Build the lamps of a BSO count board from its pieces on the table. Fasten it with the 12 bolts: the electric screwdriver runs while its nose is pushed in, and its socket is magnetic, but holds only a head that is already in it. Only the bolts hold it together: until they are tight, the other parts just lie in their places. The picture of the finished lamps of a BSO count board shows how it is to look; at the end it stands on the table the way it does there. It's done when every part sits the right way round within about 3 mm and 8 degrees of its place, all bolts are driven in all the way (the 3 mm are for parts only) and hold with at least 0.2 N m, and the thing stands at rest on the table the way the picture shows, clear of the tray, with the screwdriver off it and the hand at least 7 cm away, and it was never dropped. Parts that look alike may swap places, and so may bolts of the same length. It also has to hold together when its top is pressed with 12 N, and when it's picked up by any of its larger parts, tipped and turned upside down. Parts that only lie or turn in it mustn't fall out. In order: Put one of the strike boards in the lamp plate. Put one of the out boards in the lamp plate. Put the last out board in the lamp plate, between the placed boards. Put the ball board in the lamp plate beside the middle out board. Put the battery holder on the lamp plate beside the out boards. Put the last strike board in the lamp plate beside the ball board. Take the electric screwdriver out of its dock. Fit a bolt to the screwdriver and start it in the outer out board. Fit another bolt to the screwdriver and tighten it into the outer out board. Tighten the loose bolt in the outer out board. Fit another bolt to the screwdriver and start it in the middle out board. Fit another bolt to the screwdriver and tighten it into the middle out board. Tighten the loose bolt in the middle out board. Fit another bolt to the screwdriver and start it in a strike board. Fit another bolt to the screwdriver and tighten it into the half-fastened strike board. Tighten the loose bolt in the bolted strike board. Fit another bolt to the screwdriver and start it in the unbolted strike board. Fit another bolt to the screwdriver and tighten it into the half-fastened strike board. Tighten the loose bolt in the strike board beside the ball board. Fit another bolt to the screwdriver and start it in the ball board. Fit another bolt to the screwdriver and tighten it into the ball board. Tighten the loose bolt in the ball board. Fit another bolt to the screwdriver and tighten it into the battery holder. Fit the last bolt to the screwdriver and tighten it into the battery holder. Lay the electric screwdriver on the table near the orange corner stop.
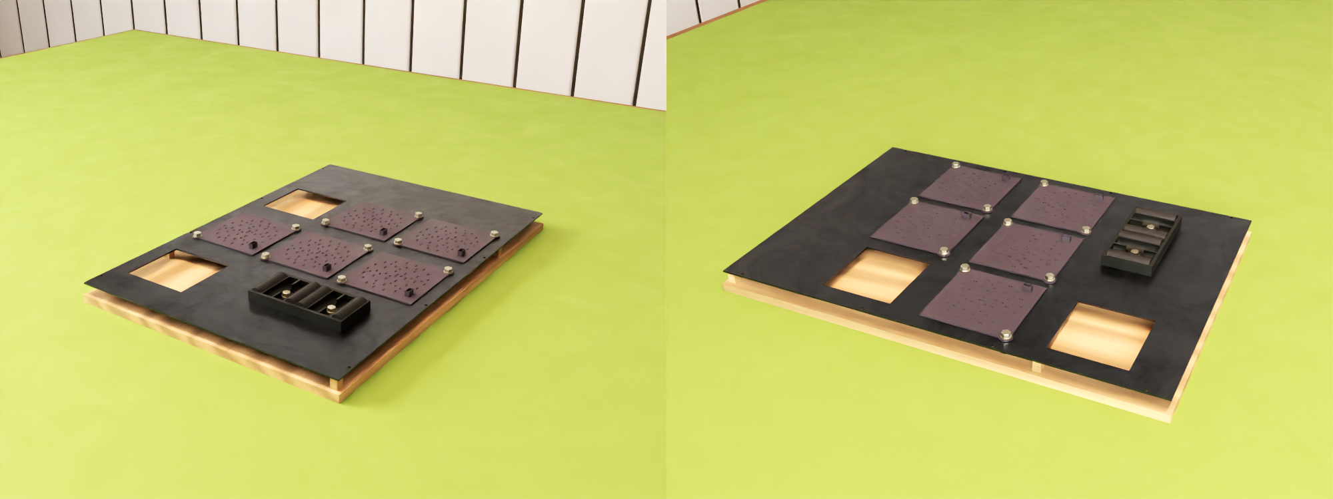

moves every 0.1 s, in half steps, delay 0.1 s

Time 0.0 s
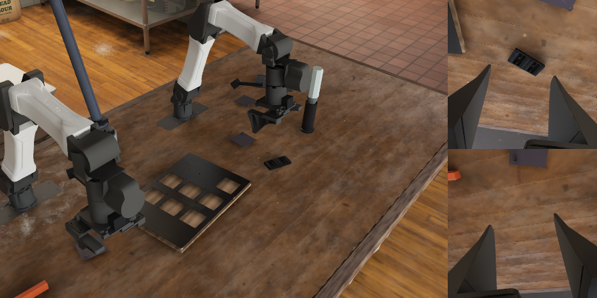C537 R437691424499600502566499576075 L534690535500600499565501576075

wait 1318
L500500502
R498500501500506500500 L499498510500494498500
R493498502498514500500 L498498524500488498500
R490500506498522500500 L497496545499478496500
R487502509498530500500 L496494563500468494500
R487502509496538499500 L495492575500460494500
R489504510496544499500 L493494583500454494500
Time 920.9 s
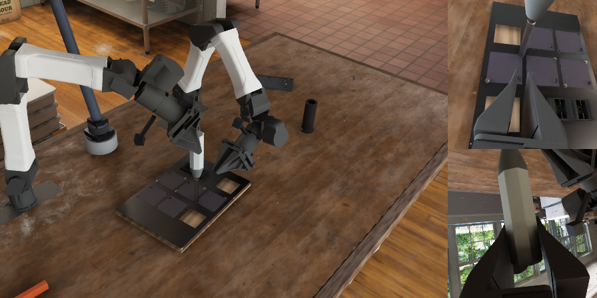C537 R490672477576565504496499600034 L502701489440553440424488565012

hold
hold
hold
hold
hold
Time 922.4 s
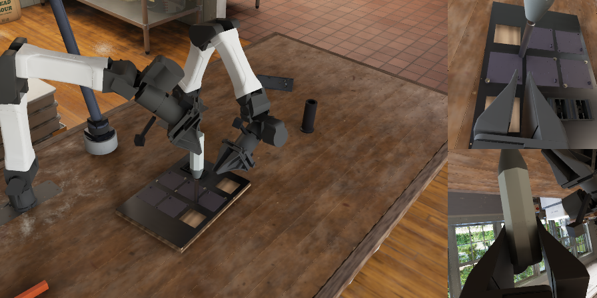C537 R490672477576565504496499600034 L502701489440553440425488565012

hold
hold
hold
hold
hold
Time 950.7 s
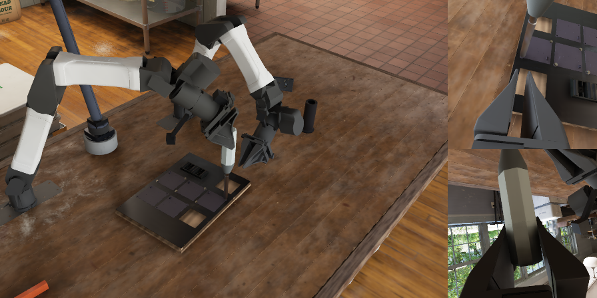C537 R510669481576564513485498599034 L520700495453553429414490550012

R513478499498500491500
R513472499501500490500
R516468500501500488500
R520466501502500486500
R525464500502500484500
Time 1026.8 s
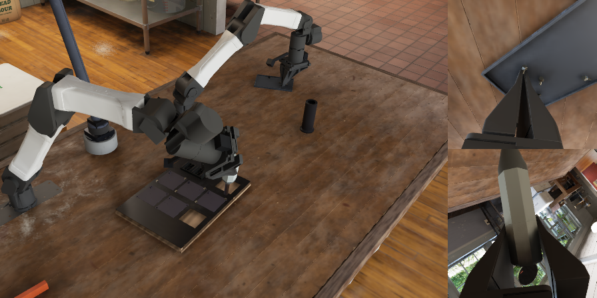C537 R510668459575551543485450585034 L561714640490599496449498586002

R479370557490472460500 L499446448490498489500
R468368576487466455500 L487438422484498492500
R457372594488462451500 L482440394478498498500
R450384605488460451500 L477450379474498504500
R448394606488460449500 L472460369471496507500
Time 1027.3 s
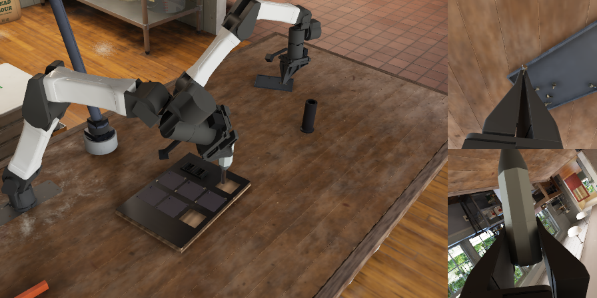C537 R505657470573544553464460584034 L560706627493599485448509585002

R449402605488462451500 L468466368473496508500
R448408600488462451500 L461468370473496510500
R448412600488462449500 L454470373474496512500
R448416600489462448500 L447470375473494516500
R450418601489462446500 L440470377474494520500
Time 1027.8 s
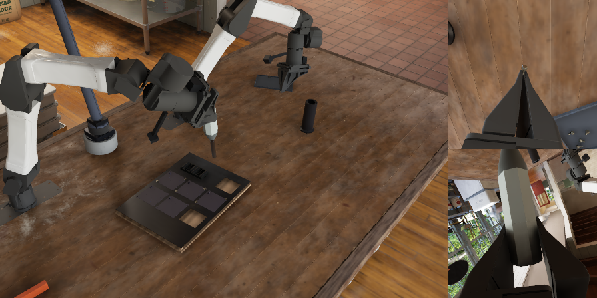C537 R494649490566535566438477575034 L553701600488593466445522580002

R450420599489464446500 L438470379476494523500
R448424598492464444500 L434470380477496525500
R452432591493466447500 L431474381479496528500
R461440579494470449500 L430478387479494532500
R478452561497478456500 L425482390481494534500
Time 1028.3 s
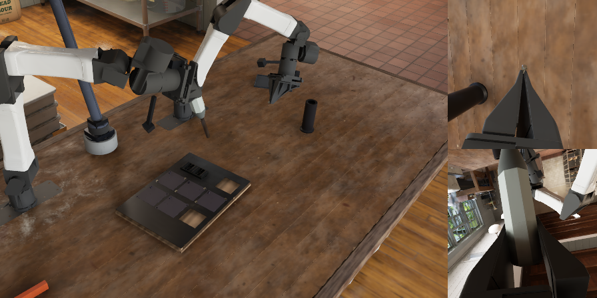C537 R483646510556527579419498558034 L540697572473581448437525573002

R493462544 L420486395482494539500
R505468530501492471500 L415488396484494537500
R510468519501496473500 L415488396487494536500
R511460513502498476500 L412490399489494536500
R512454509 L409490404491496537500
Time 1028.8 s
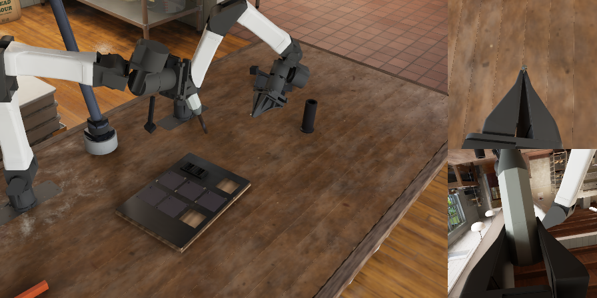C537 R482651516553526581416501555034 L525695552456566439429516569002

L406496414493494537500
L403500419494496538500
L405506426494496538500
L410508432496496538500
L428508444500498533500
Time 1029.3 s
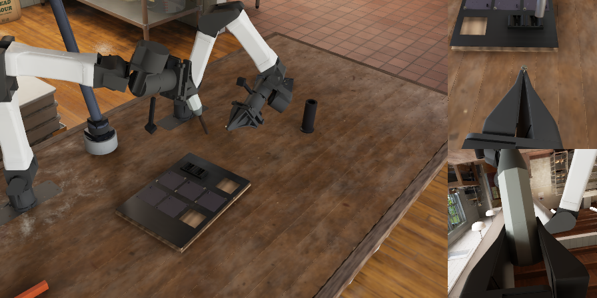C537 R482651516553526581417501555034 L503696533441547435425496566002

L445504457500498525500
L466502473500498515500
L481500485
hold
hold
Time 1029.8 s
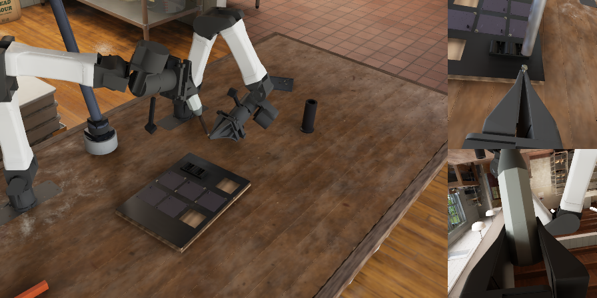C537 R482651516553526581417501555034 L496698528436541435425486565002

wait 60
R509446506 L497494497498500501500
R507440506503496474500 L497492497497498503500
R505438503 L497488495499498506500
R505438505 L498486493498498508500
L498484493498498508500
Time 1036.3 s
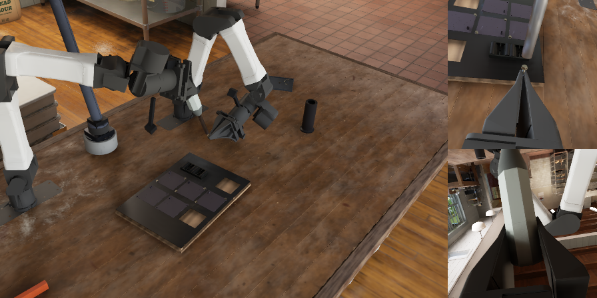C537 R482651516554526580417501555034 L496697528436540435425486565002

L498484491496498507500
L498486491496498507500
L498488491497498505500
R505438505 L498490491
L498492491499502498500
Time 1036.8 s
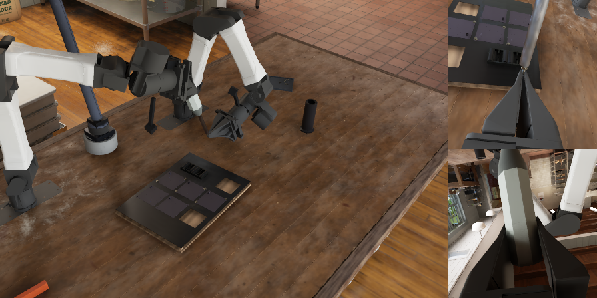C537 R482651516553526580417501555034 L496695527435536433425484564002

R505440505502496476500 L500490494500504494500
R507444506 L501488494503504488500
R507448506502498478500 L501486496506502485500
R507452504501498480500 L501482494508502484500
R507456504 L501480494508500485500
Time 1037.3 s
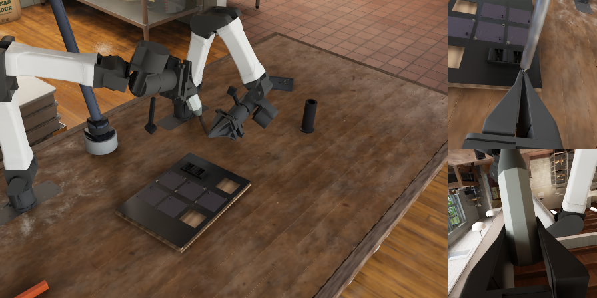C537 R482651516553526580417501555034 L495695526436543437426486566002

R507458504501498482500 L501480494505500489500
L500480492502500492500
R507456504 L500482492499500496500
R507454504501498480500 L500484492499498498500
R507452504 L502486492
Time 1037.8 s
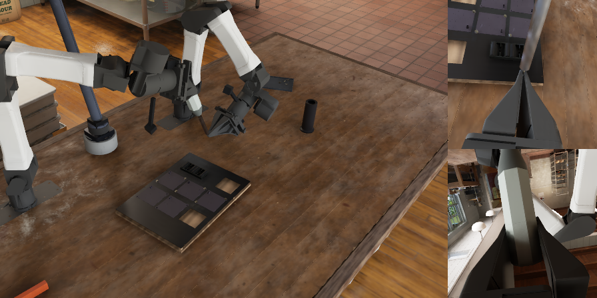C537 R482651516554526580417501555034 L495695527438552441426487566002

R507450504 L502488492496498499500
hold
hold
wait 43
L500488494496500499514
R507448504502496478500 L499490496498498501510
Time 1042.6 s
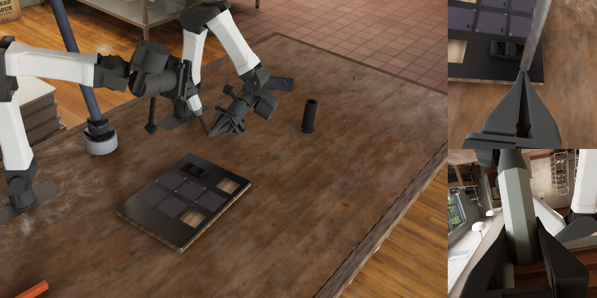C537 R482651516554526580417501555034 L495695527438552441426487566015

R507446506 L501492496
R507444506 L500494498
R507442506502496476500 L500496498498500500500
R507438506 L503498503500500500500
R505434505503496474500 L509498506
R501424502503496472500 L512496509
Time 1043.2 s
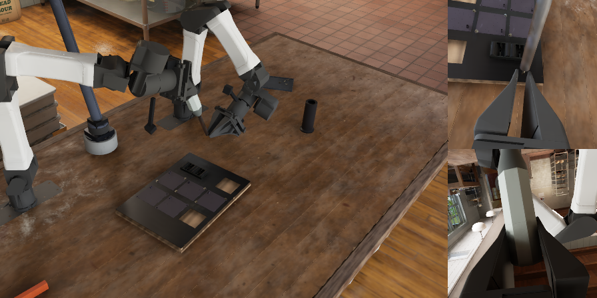C537 R482651516554526580417501555034 L495695527438552441426487566012

R499416496503498472500 L514494502500502498500
R497410489502502476500 L507490481501504496500
R493408480501510480500 L495492455501508496500
R492410467500520484500 L478500426501510496500
R490418460497528487500 L463508404500512498500
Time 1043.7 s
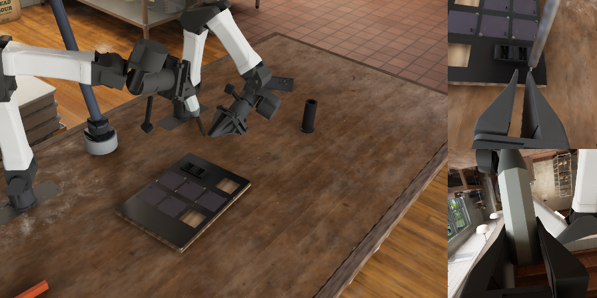C537 R481650512557529577420498560034 L495693522437554444428487568012

R489428454496534493500 L456516390498512500500
R489440454495536495500 L453520387497512503500
R489446456497536497500 L453520391494512507500
R490448458497534495500 L458516405494512509500
R491450463498534493500 L468508422492510508500
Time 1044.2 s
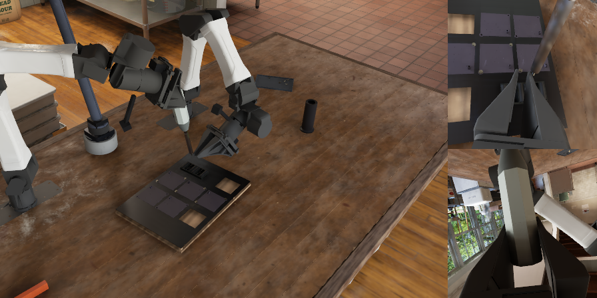C537 R476653500571546554443492581034 L486699502433555451435487575012

R491452461498534493500 L480502441492506508500
R491460456497538495500 L489498462
R489468454495538497500
R491476454493538496500
R495480462491534494500
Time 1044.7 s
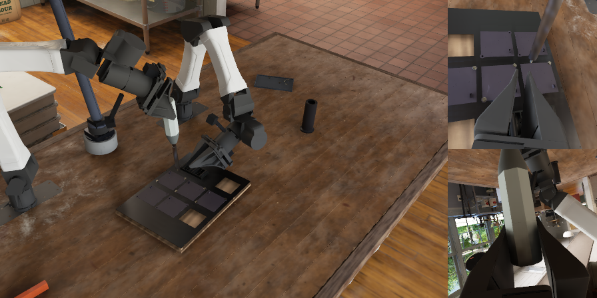C537 R471657489577558527471493595034 L484700496430552451437488577012

R505480472493530488500
R512480485496524484500
R516480494496518483500
R521476499497514479500
R525470500500510477500
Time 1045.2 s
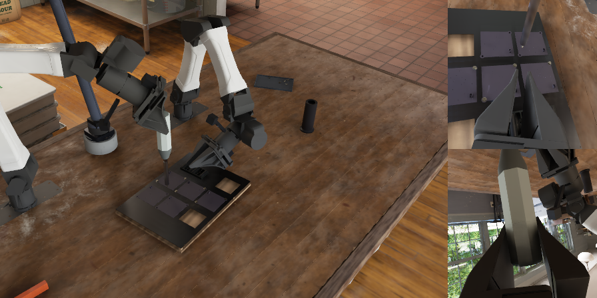C537 R470663485576564513486497599034 L484700496430552451437488577012

R525462500
hold
R524448502500502475500
hold
R526444503
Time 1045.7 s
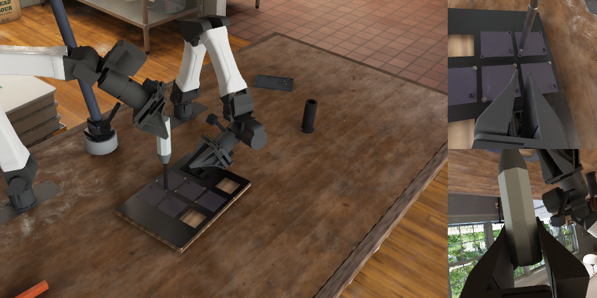C537 R470666485576564511488498599034 L484700496430552451437488577012

hold
hold
hold
hold
hold
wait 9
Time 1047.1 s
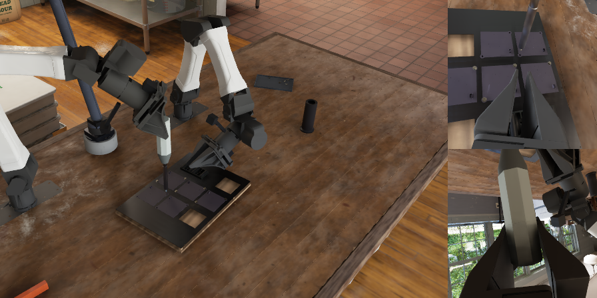C537 R470666485576564511488498599034 L484700496430552451437488577012

hold
hold
hold
hold
hold
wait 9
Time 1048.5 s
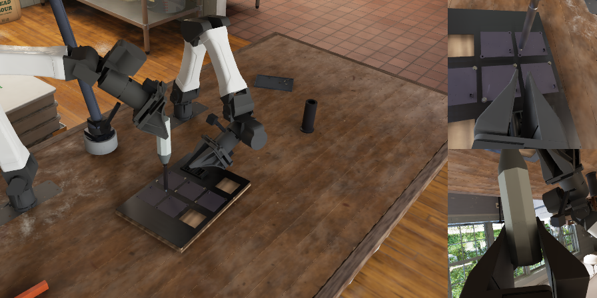C537 R470666485576564511488498599034 L484700496430552451437488577012

hold
hold
hold
hold
hold
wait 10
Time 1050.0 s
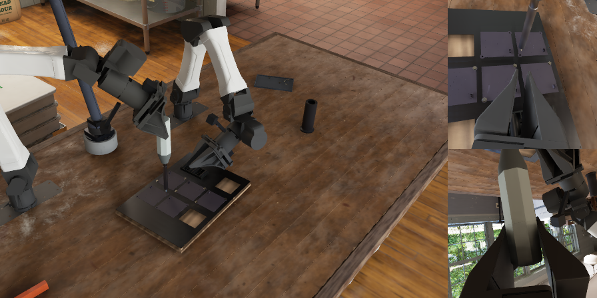C537 R470666485576564511488498599034 L484700495430552451437488577012

hold
hold
hold
hold
hold
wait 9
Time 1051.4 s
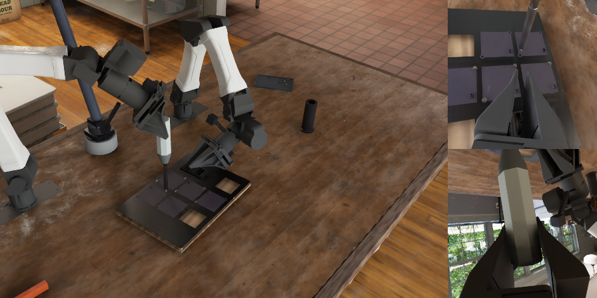C537 R470666485576564511488498599034 L484700495430552451437488577012

hold
hold
hold
hold
hold
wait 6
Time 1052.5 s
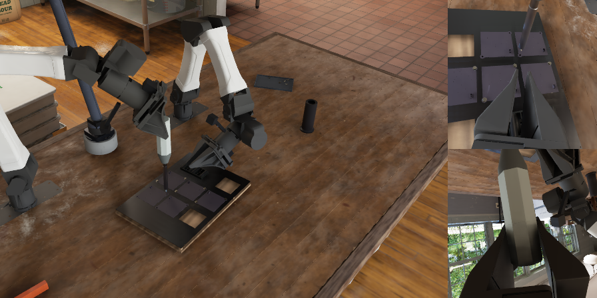C537 R470666485576564511488498599034 L484700495430552451437488577012

hold
R526446503
R526450503
R528456503504502478500
R528460503
R528464503
R528468503
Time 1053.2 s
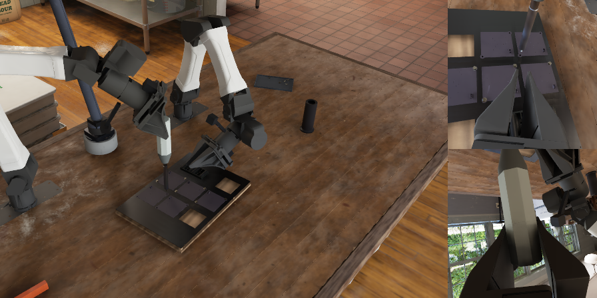C537 R470666485576564511488497599034 L484700495430552451437488577012

R527468501
R529466501
R528462503
R531458502
R531458502
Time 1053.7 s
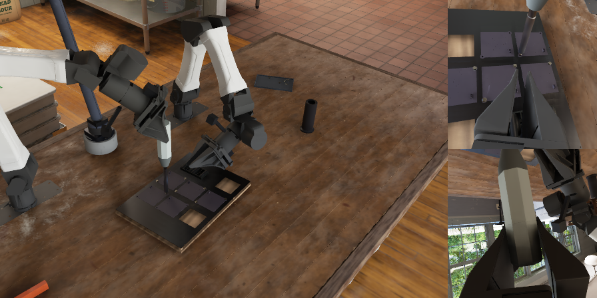C537 R470668485576564511488497599034 L484700495430552451437488577012

R528458503
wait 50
R527452501502500478500
R527450501
R526452503
R526456503
R527460501
R524464502501500480500
R524470502501500482500
R523474500
R523474500500500484500
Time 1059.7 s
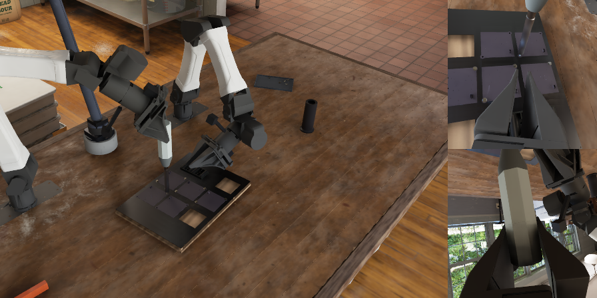C537 R470669485576564510489497599034 L484700495430552451437488577012

R522476502
hold
hold
hold
hold
hold
hold
hold
hold
hold
hold
hold
hold
hold
hold
hold
hold
hold
hold
hold
hold
hold
hold
hold
hold
hold
hold
hold
hold
hold
hold
hold
hold
hold
hold
hold
hold
hold
hold
hold
hold
hold
hold
hold
hold
hold
R522472502
R522464502501500482500
R525460500
R526460503501500480500
R526460503
R527462501
R524466502
R523470500501500482500
R523474500500500484500
R522474502
R523476500
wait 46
R522474502
R522466502
R523462500501500482500
R525460500501500480500
R526460503
hold
R525464500
R523468500501500482500
R522472502
R522474502500500484500
R522476502
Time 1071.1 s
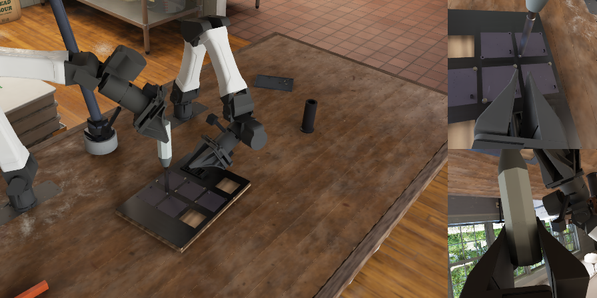C537 R470669485577563511488497599034 L484700495430552451437488577012

hold
hold
R523476500
hold
hold
hold
hold
hold
hold
hold
hold
hold
hold
hold
hold
hold
hold
hold
hold
hold
hold
hold
hold
hold
hold
hold
hold
hold
hold
hold
hold
hold
hold
hold
hold
hold
hold
hold
hold
hold
hold
hold
hold
hold
hold
hold
hold
R522470502
R522462502501500482500
R524460502
R526458503501500480500
R527460501
R527462501
R525466500
R523470500501500482500
R523474500500500484500
R522476502
hold
R523476500
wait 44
R523472500
R523466500
R522460502501500482500
R525460500501500480500
R527460499
R527462501
R527464501
R525468500501500482500
R523472500
R523474500500500484500
hold
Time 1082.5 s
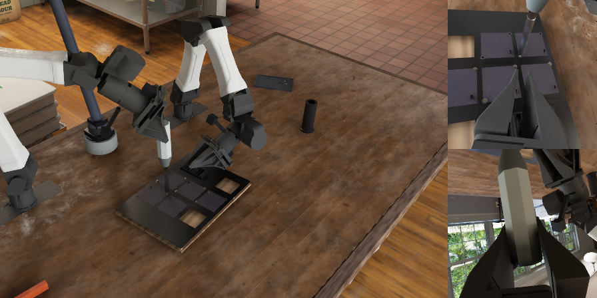C537 R470669485577563511488497599034 L484700495430552451437488577012

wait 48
R523472500
R522464502501500482500
R522460502
R525458500501500480500
hold
R527460501
R525464500
R522468502501500482500
R522472502
R521474499500500484500
hold
hold
hold
hold
hold
hold
hold
hold
hold
hold
hold
hold
hold
hold
hold
hold
hold
hold
hold
hold
hold
hold
hold
hold
hold
hold
hold
hold
hold
hold
hold
hold
hold
hold
hold
hold
hold
hold
hold
hold
hold
hold
hold
hold
hold
hold
hold
R520466501
R520452501501500482500
R522444502
R526438503501498482500
R528428503
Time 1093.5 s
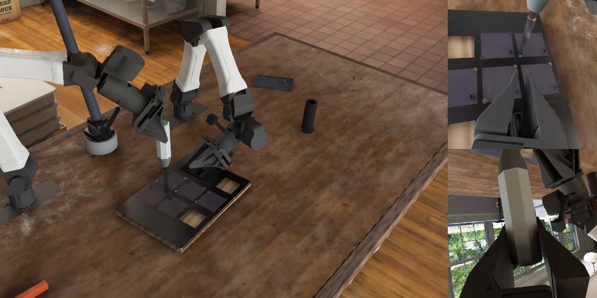C537 R469668485576564511488497599034 L484700495430552451437488577012

R529422507499496479500
R530420505500496477500
R530426505
R529440507
R527454507
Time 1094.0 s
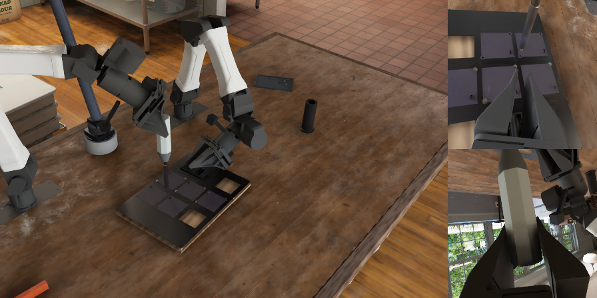C537 R470664485576564511487498599034 L484700495430552451437488577012

R527458507502496478500
R525458506
hold
hold
hold
hold
